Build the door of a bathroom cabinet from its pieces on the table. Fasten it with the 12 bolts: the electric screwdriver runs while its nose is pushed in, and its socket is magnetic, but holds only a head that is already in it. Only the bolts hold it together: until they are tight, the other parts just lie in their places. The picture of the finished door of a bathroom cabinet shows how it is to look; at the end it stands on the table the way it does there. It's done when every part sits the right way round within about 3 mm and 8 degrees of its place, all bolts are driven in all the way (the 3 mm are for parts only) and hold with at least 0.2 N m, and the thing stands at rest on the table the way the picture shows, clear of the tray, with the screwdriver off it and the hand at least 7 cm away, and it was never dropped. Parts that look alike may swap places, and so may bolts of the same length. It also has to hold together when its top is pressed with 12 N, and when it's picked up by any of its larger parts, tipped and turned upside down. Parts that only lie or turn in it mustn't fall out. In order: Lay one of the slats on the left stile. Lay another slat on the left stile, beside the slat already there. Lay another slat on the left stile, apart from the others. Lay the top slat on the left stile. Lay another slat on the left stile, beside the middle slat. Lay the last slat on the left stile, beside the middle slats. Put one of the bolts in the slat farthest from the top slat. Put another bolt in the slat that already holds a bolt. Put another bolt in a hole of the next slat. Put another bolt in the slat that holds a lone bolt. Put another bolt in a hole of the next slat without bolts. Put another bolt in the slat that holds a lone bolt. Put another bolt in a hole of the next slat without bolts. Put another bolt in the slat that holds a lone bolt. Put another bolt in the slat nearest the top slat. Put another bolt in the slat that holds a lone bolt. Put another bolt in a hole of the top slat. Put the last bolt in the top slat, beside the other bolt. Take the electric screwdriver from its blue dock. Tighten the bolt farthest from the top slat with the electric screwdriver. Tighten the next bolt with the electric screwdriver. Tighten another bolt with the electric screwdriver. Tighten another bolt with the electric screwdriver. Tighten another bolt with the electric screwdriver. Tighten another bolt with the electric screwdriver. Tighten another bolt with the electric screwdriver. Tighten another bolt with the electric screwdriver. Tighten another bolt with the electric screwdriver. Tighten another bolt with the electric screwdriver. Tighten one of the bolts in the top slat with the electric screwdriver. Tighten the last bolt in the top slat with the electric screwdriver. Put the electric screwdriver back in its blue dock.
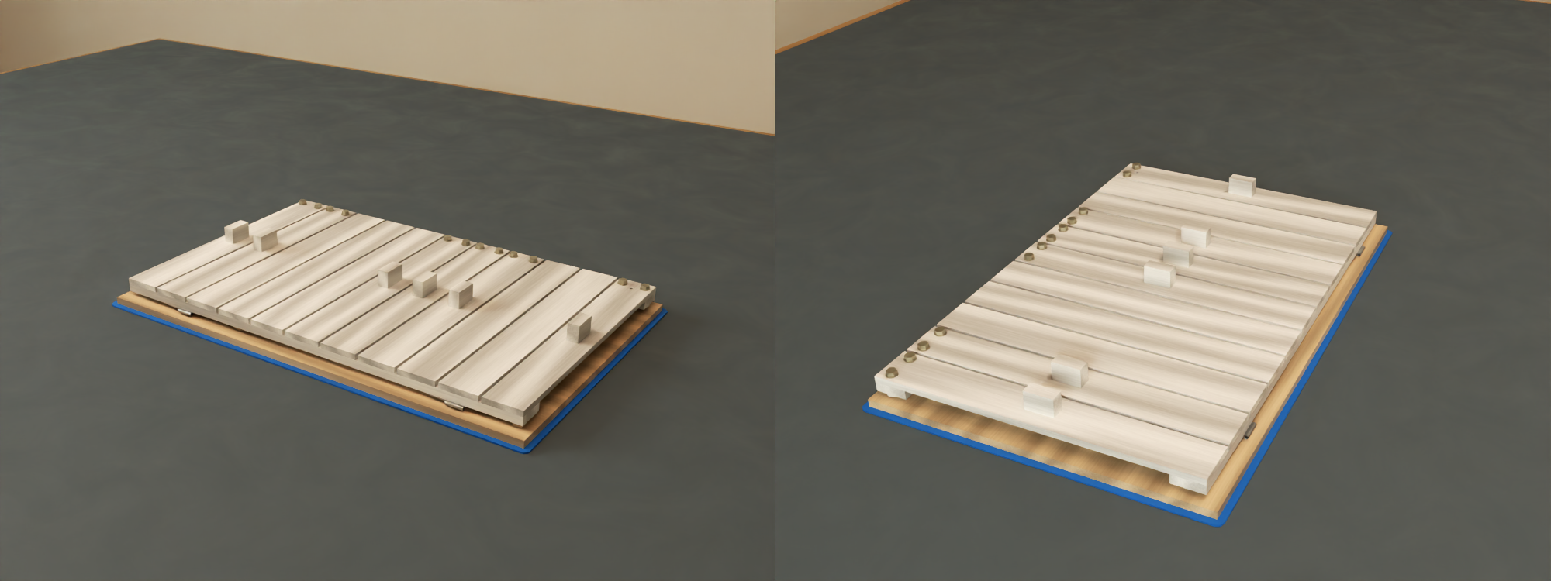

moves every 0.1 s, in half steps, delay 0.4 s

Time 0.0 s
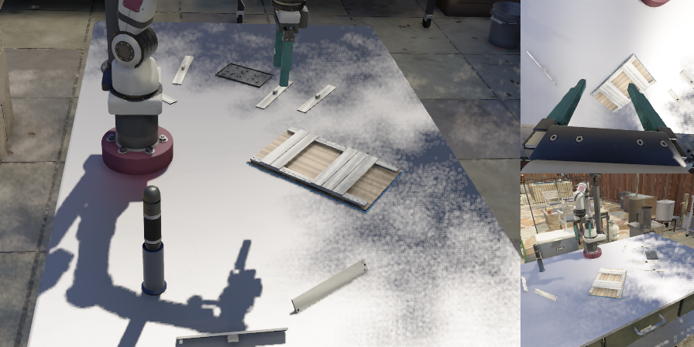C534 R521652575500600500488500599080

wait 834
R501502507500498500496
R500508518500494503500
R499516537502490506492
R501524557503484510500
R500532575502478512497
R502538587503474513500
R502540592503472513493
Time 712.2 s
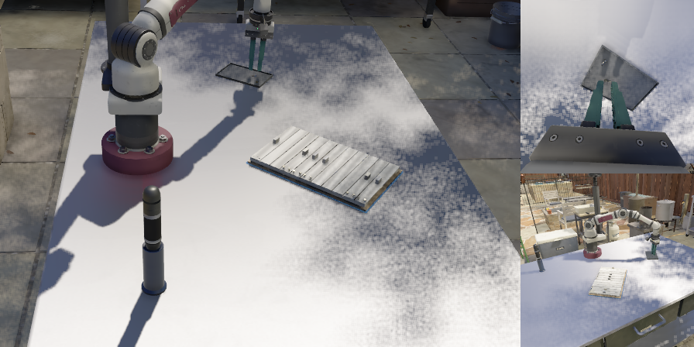C534 R511718724493600502402494482014

R503488500512438508500
R502488499515438508500
R502490499516438507500
R503494500519436507500
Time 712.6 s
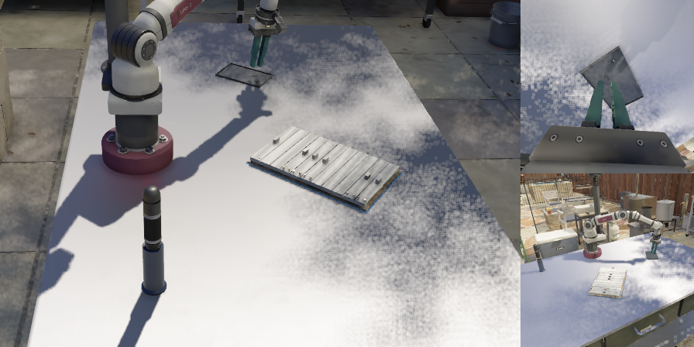C534 R512716724485599504418490444011

R503506500518442506500
R502524499515452506500
R500536500509466505500
R500536500504484505500
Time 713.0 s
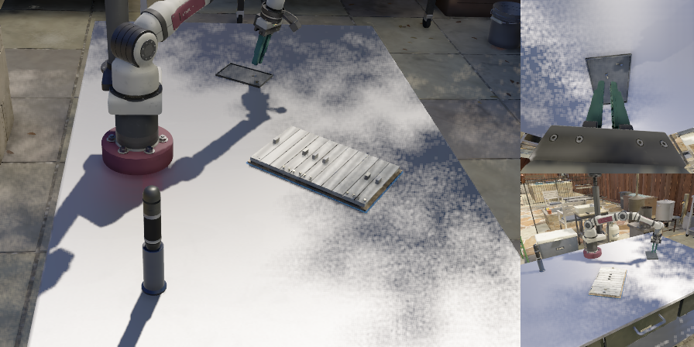C534 R512714724477597507452495412011

R500528500501496502500
R500514500
hold
hold
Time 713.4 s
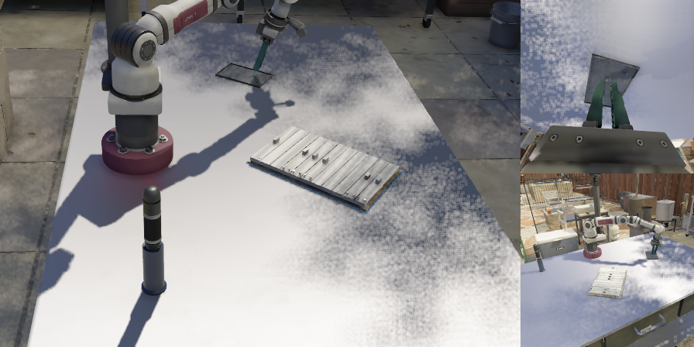C534 R511720724471595507476500403011

hold
hold
hold
hold
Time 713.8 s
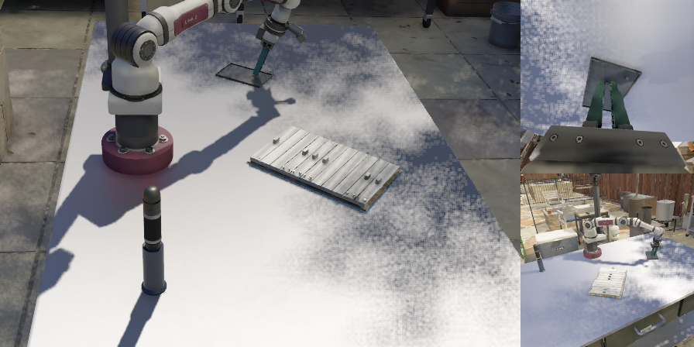C534 R511722724471595507476500403011

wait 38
R500502500500498500500
R500508500500496500500
R500512500
R501512502
R501510502
R500508500
hold
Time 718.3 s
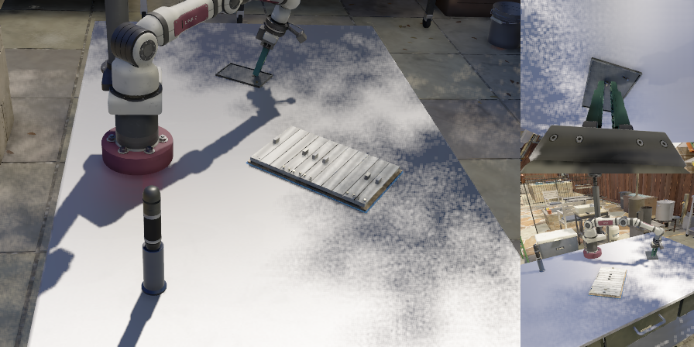C534 R511723724471595507478500402011

hold
hold
hold
hold
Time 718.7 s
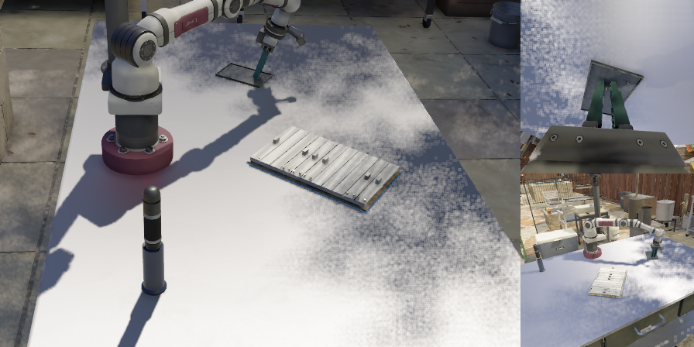C534 R512725724471595507478500402011

hold
hold
R498504501
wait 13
R498504501500500500489
hold
hold
hold
hold
hold
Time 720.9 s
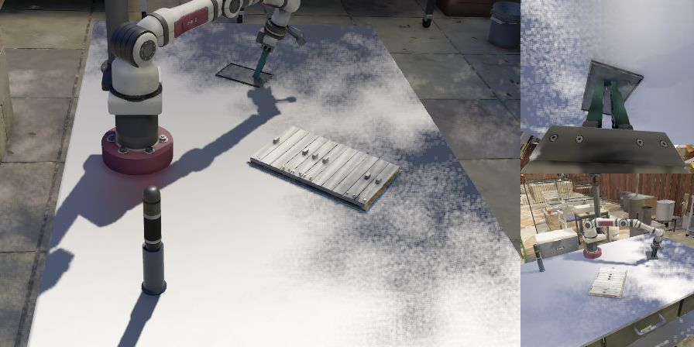C534 R512725724471595507478500402006

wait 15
R500498500
R500486500
R501468494499502498500
R502448480493506498500
R501448455483514496500
R498466423468526493500
R499482399457532489500
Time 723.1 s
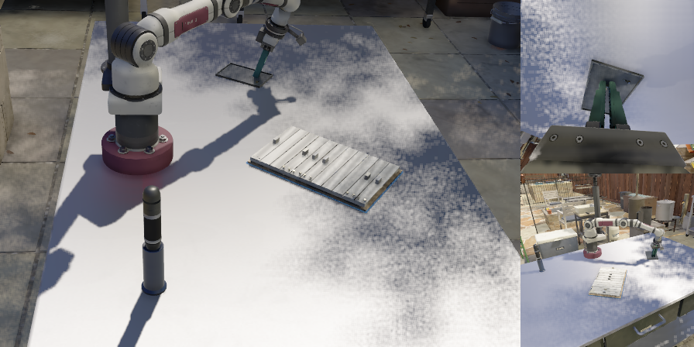C534 R512723724471596507478500403006

R500490388453534487500
R502492387453532484500
R502494387455532480500
R502494387456530479500
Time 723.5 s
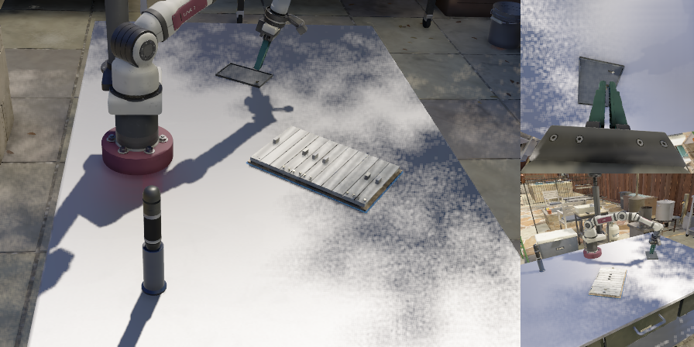C534 R512714712476597496464487408006

R502492387458528478500
R500492388460526476500
R499492386460524474500
R500492388461522472500
